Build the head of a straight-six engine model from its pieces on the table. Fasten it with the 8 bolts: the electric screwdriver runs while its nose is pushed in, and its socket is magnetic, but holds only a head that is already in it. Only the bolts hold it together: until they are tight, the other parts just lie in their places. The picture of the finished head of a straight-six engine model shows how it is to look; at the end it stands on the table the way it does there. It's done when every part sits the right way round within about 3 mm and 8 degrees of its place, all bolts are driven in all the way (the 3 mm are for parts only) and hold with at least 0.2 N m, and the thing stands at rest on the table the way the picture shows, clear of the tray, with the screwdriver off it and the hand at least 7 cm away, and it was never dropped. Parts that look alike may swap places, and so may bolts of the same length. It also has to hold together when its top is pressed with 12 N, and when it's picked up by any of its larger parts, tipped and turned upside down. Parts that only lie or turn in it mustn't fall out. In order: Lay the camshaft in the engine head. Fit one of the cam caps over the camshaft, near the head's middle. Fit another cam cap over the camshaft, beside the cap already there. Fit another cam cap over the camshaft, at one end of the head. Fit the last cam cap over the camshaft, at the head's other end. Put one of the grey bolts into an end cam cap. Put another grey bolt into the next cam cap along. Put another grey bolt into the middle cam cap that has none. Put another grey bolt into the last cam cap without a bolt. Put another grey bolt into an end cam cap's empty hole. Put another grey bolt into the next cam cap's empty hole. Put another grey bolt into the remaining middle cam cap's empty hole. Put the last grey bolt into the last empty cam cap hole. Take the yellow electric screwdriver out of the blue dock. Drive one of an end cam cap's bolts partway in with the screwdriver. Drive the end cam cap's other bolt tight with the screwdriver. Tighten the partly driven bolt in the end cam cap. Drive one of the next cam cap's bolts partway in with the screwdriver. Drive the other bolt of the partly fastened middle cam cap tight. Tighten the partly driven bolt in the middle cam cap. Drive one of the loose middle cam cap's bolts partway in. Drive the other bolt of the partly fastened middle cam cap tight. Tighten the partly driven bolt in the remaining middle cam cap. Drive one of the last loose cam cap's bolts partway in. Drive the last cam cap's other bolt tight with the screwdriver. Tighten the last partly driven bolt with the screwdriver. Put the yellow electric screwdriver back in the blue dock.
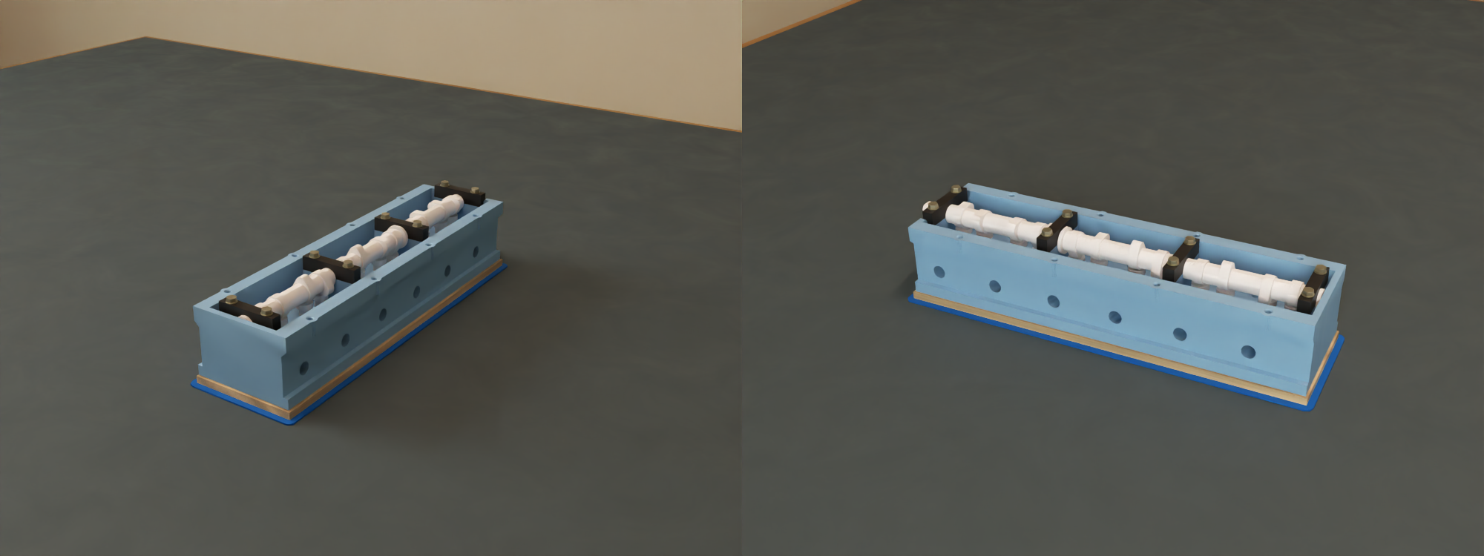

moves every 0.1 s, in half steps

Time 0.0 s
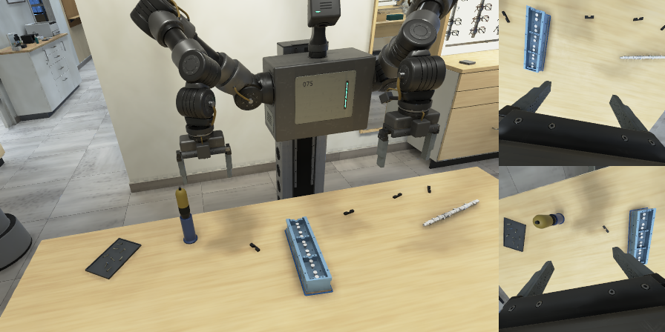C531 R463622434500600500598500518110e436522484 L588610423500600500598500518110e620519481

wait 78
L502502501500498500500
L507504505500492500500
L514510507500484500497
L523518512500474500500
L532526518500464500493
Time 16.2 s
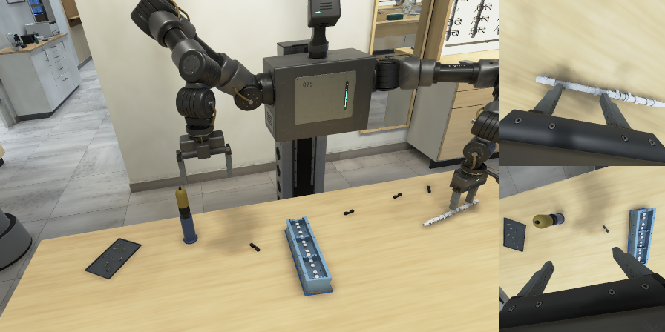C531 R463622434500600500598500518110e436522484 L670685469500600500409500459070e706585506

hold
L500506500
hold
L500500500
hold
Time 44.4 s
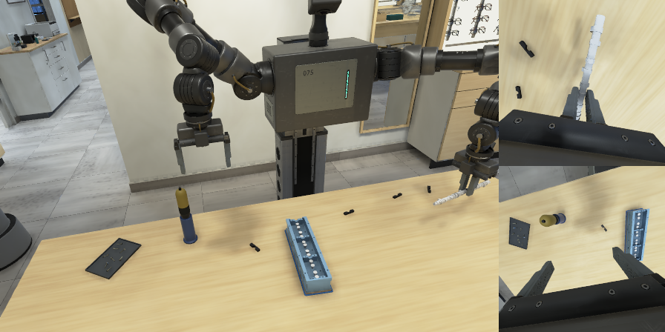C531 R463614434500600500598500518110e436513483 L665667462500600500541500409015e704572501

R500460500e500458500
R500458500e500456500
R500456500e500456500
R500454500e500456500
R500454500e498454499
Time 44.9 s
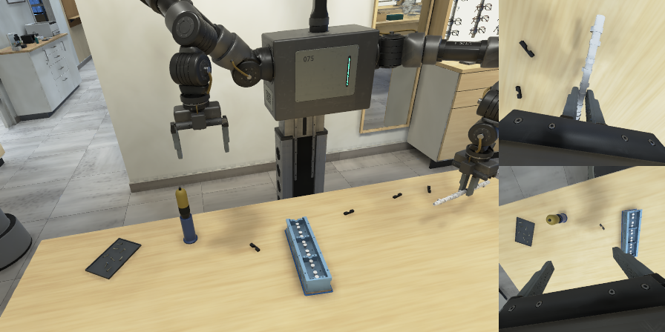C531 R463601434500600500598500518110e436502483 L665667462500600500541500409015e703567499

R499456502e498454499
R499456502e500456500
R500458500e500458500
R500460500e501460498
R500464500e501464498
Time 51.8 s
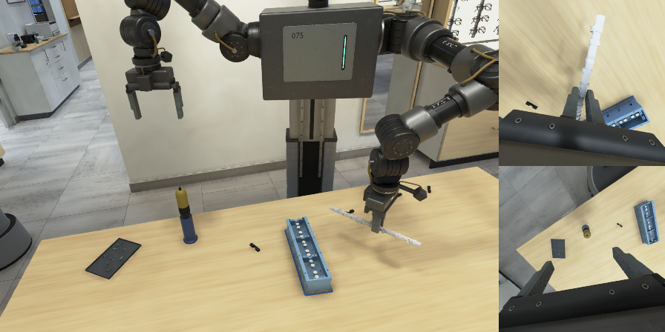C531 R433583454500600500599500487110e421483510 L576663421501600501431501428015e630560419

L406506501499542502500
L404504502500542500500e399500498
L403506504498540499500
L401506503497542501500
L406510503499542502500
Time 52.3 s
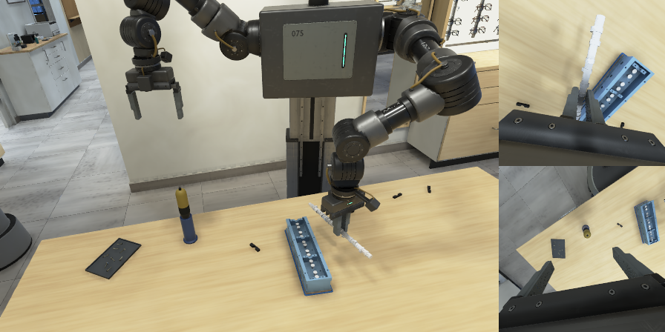C531 R433583454500600500599500487110e421482509 L553665421501600500410500455015e604562419

L412508503500540500500
L418512503500536500500
L432516501499530502500
L445520500499524502500
L460524501499518502500
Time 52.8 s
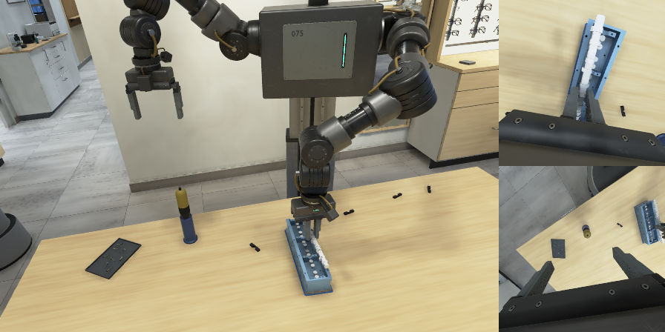C531 R433583455500600500599500487110e421482509 L533668422500600500401500485015e584565425

L475526500500510500500
L489526500500504500500
L498522499
L503518499
L502512501e504518501
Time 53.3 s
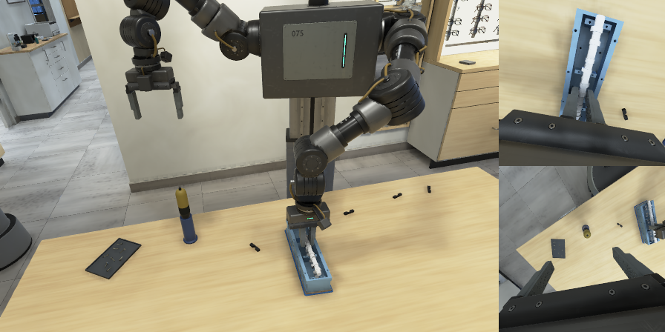C531 R433583454500600500599500487110e421482509 L530675422500600500401500489015e579569427

hold
hold
hold
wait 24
L500502500
L499504502497502501500
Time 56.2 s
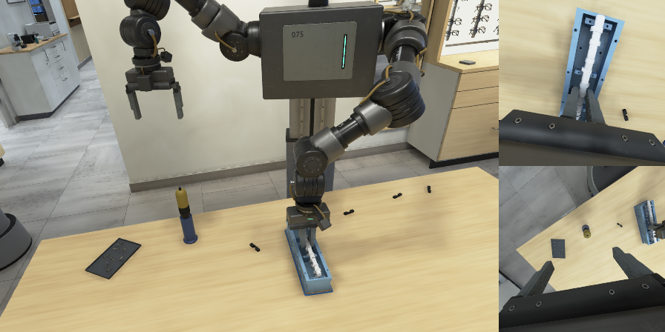C531 R433583454500600500599500487110e421482510 L530675422500600500401500489015e580571427

L499506502
L502508501496502501500e508514501
L502508501
L500508500e508518503
L499506497
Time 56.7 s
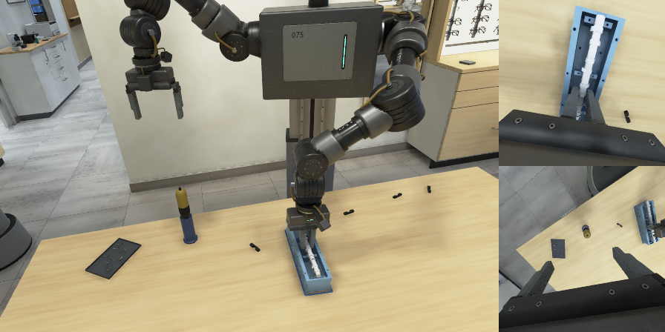C531 R433583454500600500599500487110e421483510 L530677422500600498400499491015e581574428

L501506498
L501506498
hold
L500504500
hold
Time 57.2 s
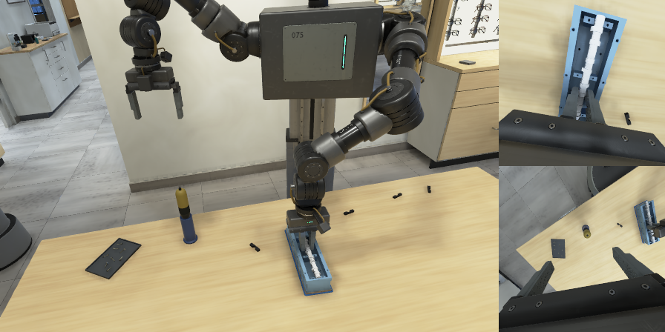C531 R433583454500600500599500487110e421483510 L530679421500600498400500491015e581576428

L500502500
hold
L500502500
L500502500
L500504500
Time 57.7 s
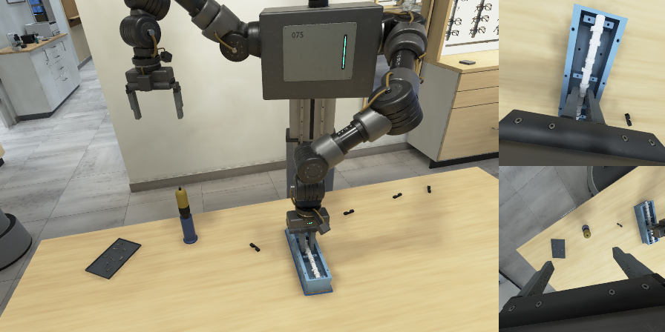C531 R433583455500600500599500487110e421483510 L530680421500600498400500491015e581576428

L500504500
L499504502
L497506501
hold
L500500500
hold
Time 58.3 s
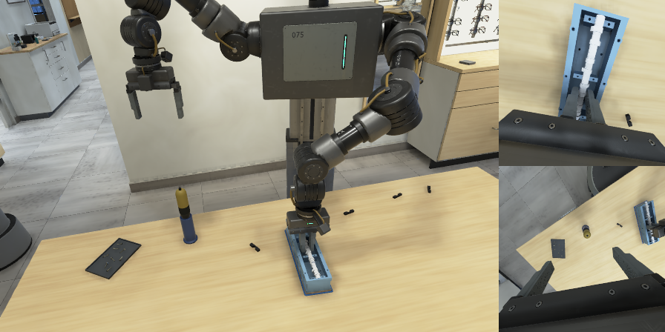C531 R433583455500600500599500487110e421483510 L530680421500600498400500491015e581576429

hold
hold
hold
hold
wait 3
L497500501499500502514
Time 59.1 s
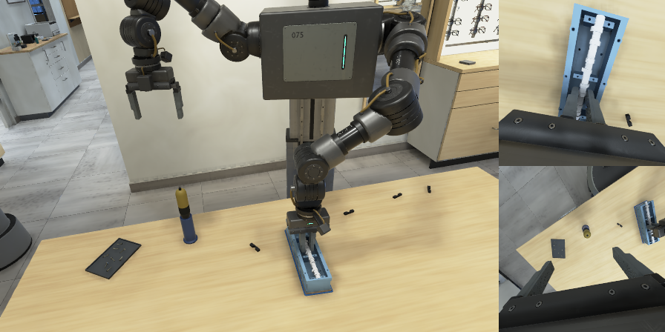C531 R433583455500600500599500487110e421483510 L530680421500600498400500491015e581576428

L497500501499500502506
hold
hold
hold
hold
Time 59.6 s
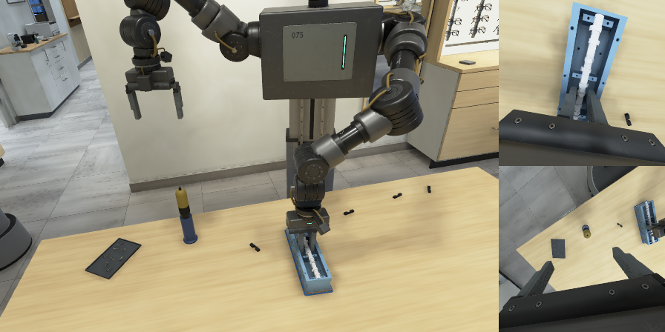C531 R433583455500600500599500487110e421483510 L530680421499600498400499491021e581576428

hold
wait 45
L502496501
L502492501
L500488500
L503482503500500500505
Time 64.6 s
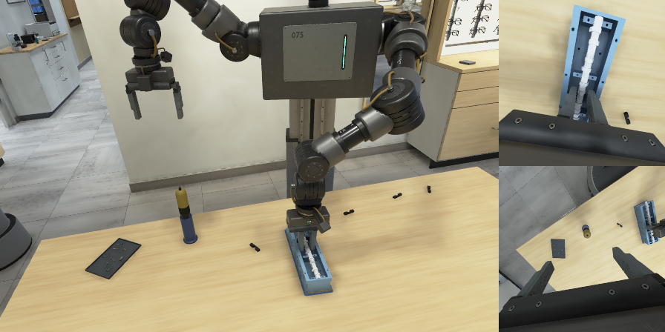C531 R433583454500600500599500487110e421483510 L530678421499600497400499491021e581575428

L509476510502500501500
L517476517504498501506
L528478529506494502500
L540480542510492501507
L553484555514490503500
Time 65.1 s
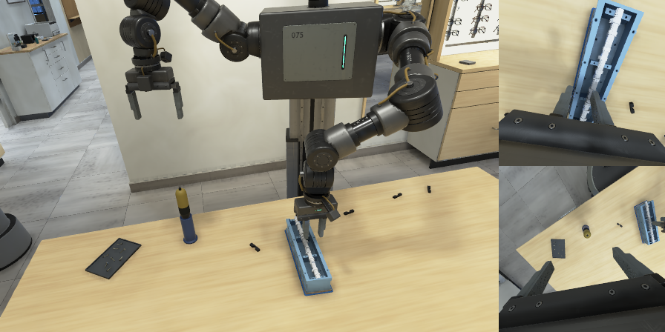C531 R433583454500600500599500487110e421483510 L537672429498600503401498486034e590572424

L562490564513488505508
L570496573515488505500
L573502577516488503506
L570506578516488503500e575520499
L568510577518488502505
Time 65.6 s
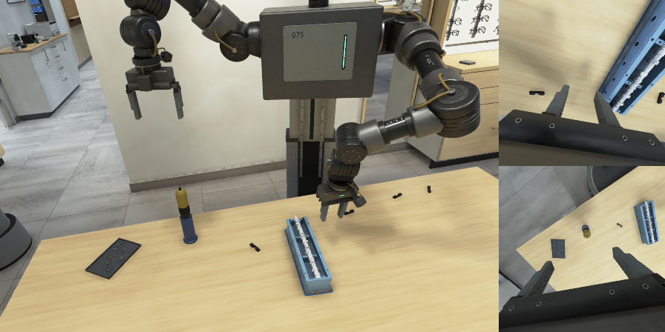C531 R433583454500600500599500487110e421483510 L555672448492599515403496475053e611577422

L567514575518488502500
L570518573516488502500
L566520570516488503500
L562526566514490503500
L550532556513492500500
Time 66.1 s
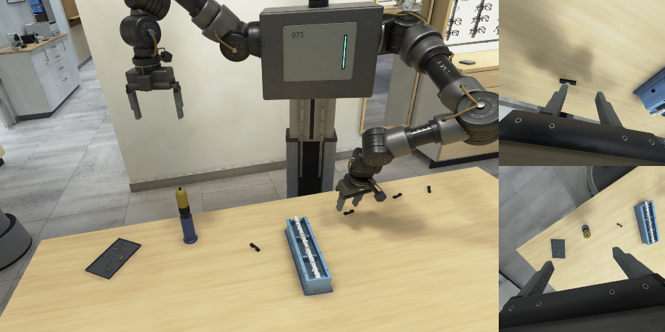C531 R433583454500600500599500487110e421483510 L572678466488596527406498465053e630585426

L538534543510492501504
L527532531508494501500
L519526519
L507518509e504508506
L503510503500500500497
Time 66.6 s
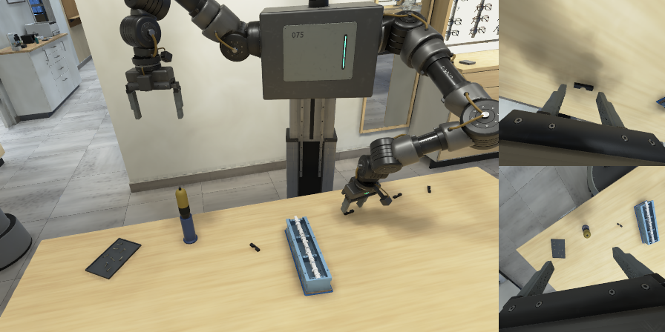C531 R433583454500600500599500487110e421483510 L577684472487594531408500462057e638592431

hold
L500502500
hold
hold
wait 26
L498504499500498500500
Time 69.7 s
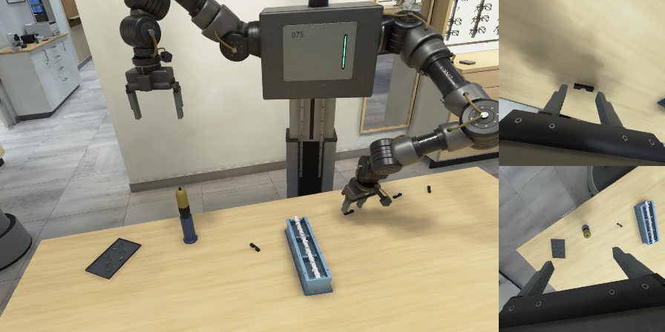C531 R433583454500600500599500487110e421483510 L577685472487594531408500462054e637592431

L496510499
L496514501500496500500
L496516501
L498516499
L500512500
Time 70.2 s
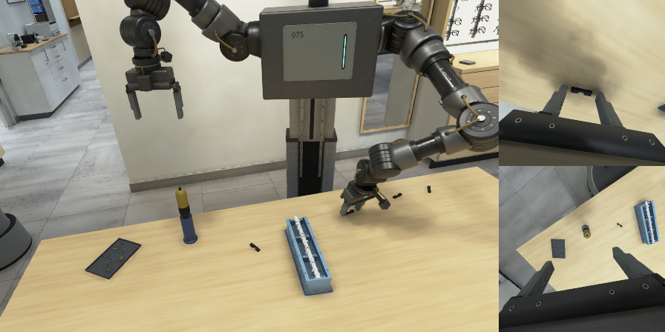C531 R433583455500600500599500487110e421483510 L576688472486594531409500459054e637594432

L500508500
L500504500
L500502500
L500500500500500500460
L500500500500500500460
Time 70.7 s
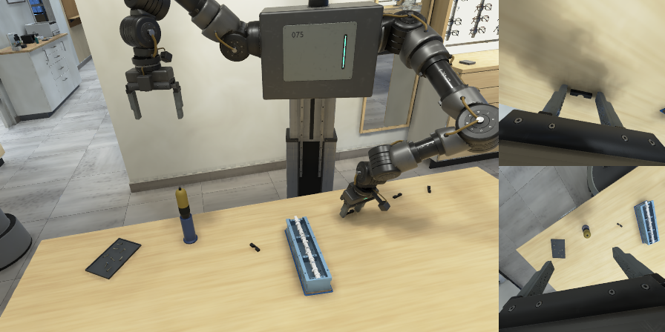C531 R433583454500600500599500487110e421483510 L576689472486594531409500460054e637595432

L500500500500500500460
L500500500500500500490
L500500500500500500490
L500500500500500500490
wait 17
L500496500
L500494500499502502500
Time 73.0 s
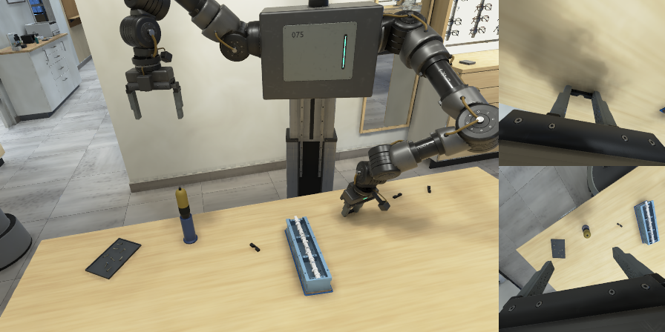C531 R433583454500600500599500487110e421483510 L576689472486594531408500460039e637595432

L500490500496504505500
L501490503491510507500
L499490502485520514500
L499492502480528521500
L499494502474536525500
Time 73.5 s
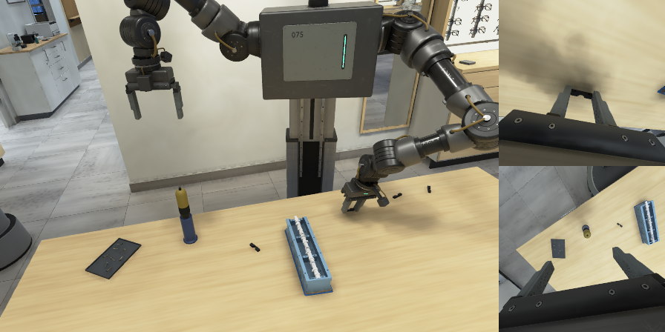C531 R433583454500600500599500487110e421483510 L576687472481595524405487473039e641594433

L499496502469540527500
L499496502467542527500e553510525
L501496504465542526500
L501496504464542525500
L501496504462540523500
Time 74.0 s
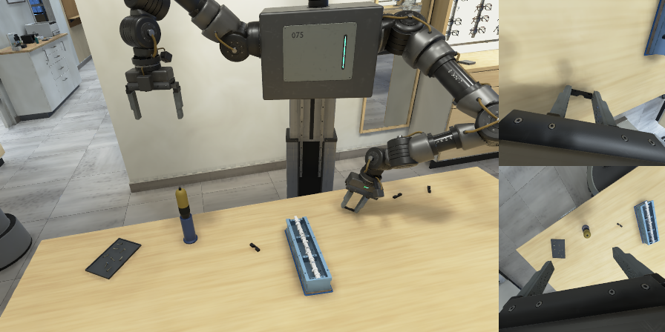C531 R433583454500600500599500487110e421483510 L575686473463593504410463522039e655598441

L499498502459540521500
L499498502457540519500
L499498502457538519500e560528572
L500498500455538518500
L500500500452536515500
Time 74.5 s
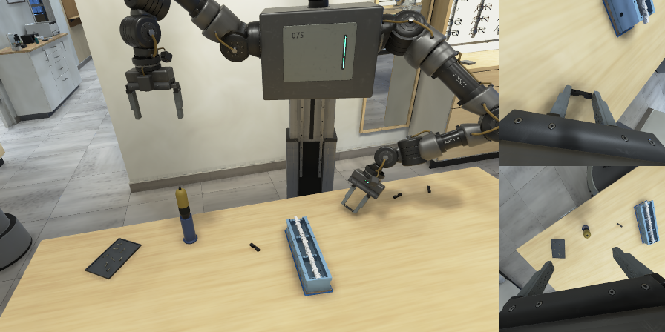C531 R433583454500600500599500487110e421483510 L575685474447584486431467565039e670605458

L500500500451536512500
L500498500449534512500
L500500500452530511500
L500502500459526509500e506516536
L497504501468520508500
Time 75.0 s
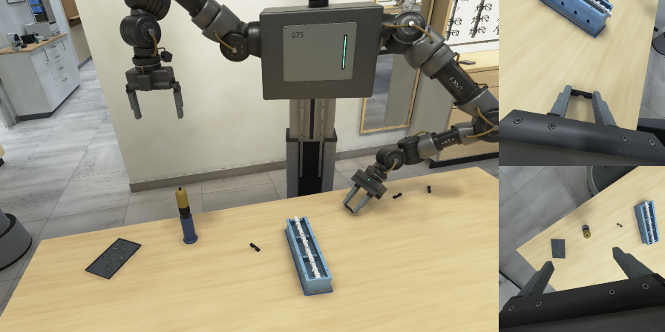C531 R433583455500600500599500487110e421483510 L575685474435570471455494589039e675611472

L497508501479514505500
L497510501489508502500
L500510500
hold
L500504500
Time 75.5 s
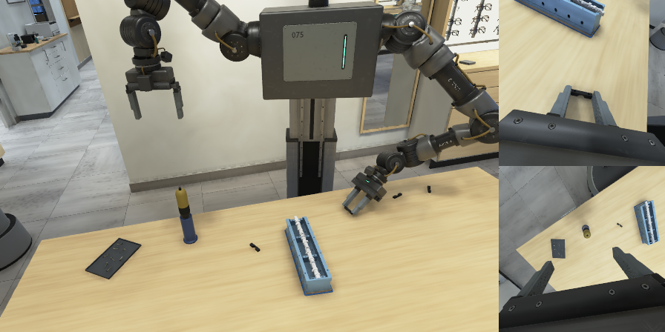C531 R433583455500600500599500487110e421483510 L575687474432567470459500591039e675612474

hold
L500502500
hold
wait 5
L500500500500500500515
L500500500500500500509
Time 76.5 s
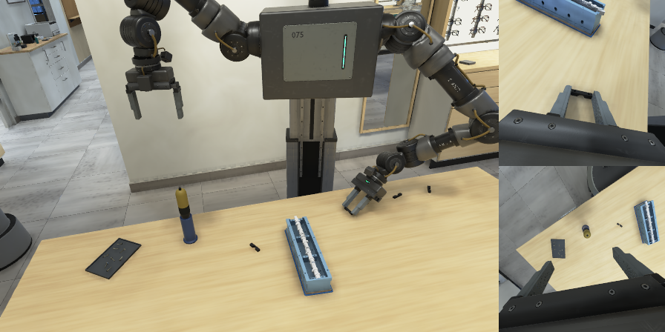C531 R433583454500600500599500487110e421483510 L575688474432567470459500591039e675612474

hold
hold
hold
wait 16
L500498500
L500496500
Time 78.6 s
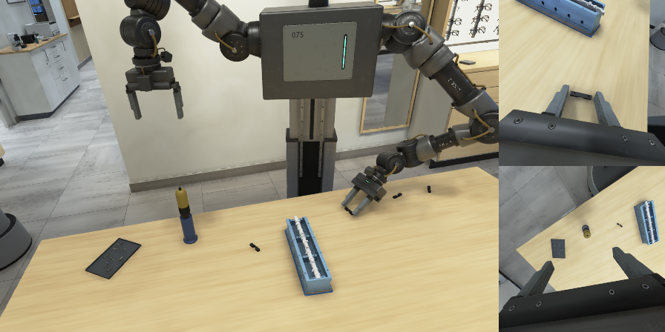C531 R433583455500600500599500487110e421483510 L575688474432567470459500591048e675612474

L500494500501500498500
L500492500503500492504
L500490500507500487500
L497490501509500480503
L497492501514500471500
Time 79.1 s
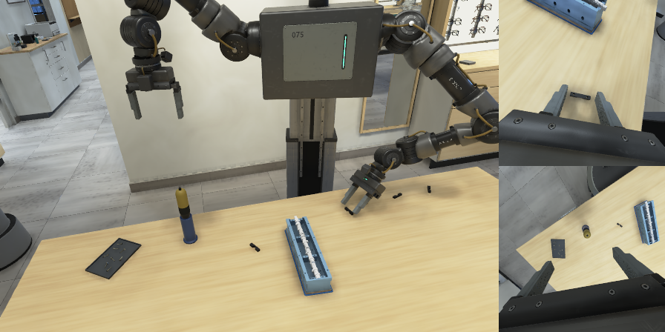C531 R433583455500600500599500487110e421483510 L575686474440576473459500591052e674611472

L499494502517502464500
L500496500517502464500
L500498500513500469500e435474407
L500498500512500472500
L501498504513500475500
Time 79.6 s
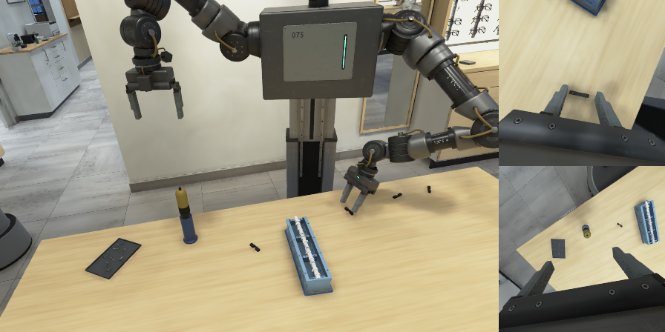C531 R433583454500600500599500487110e421483510 L575684474463592484460499591051e661606451

L503498503511500474506
L504500499512500472500
L506500496513500470500
L506500494513500470497
L506500496511500468500
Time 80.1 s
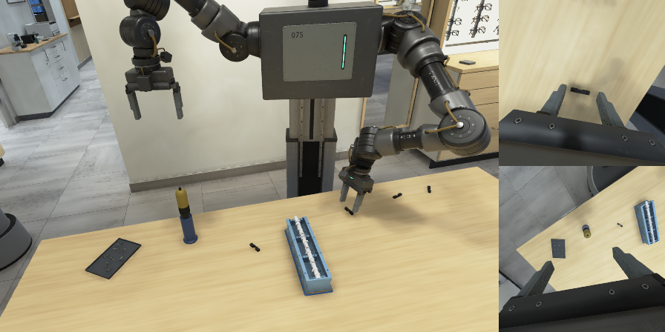C531 R433583454500600500599500487110e421483510 L575684474482598493460499592057e628597431

L505500498511500470500
L504500499509500475500
L502500501506500483500
hold
L502500501
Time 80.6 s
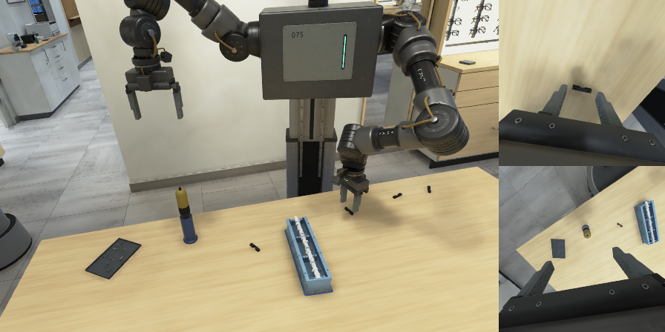C531 R433583454500600500599500487110e421483510 L575684474500600499460500592054e611593428

hold
hold
hold
hold
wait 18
L500502500
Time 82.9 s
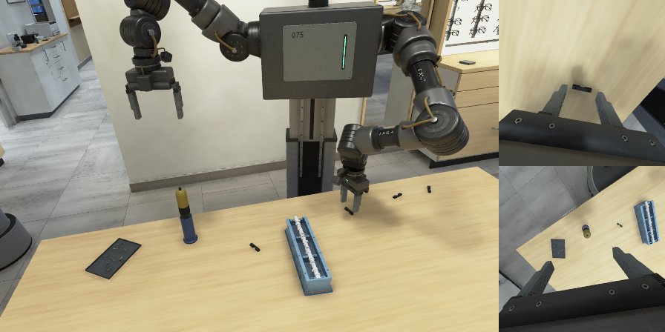C531 R433583454500600500599500487110e421483510 L576684474500600499460500592054e611593428

L500506500
L502512501
L503516499503502499500
L503518499
L500516500
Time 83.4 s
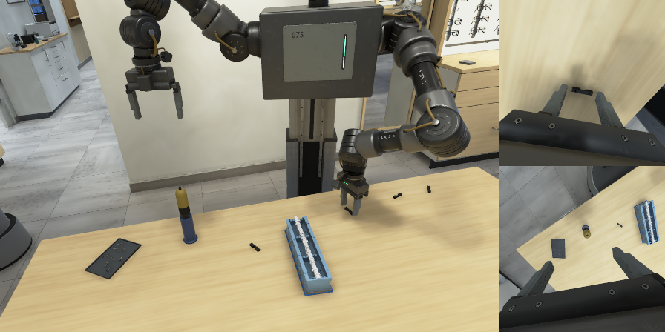C531 R433583455500600500599500487110e421483510 L576687474500600501461500592054e613595429

L501512503
L502506501
hold
L500500500
L500500500500500500460
L500500500500500500460
